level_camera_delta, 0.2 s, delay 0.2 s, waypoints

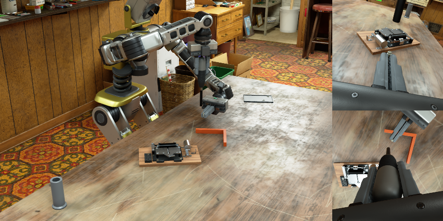R 133 554 1753, -2 100 6, 96 0 27, 32. L 150 761 1781, -53 17 -83, -84 1 54, 2. Base. Camera 853, -1 38 92, 100 2 0

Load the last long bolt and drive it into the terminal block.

R499499500500500500468 L488503483500500500498 B500500500
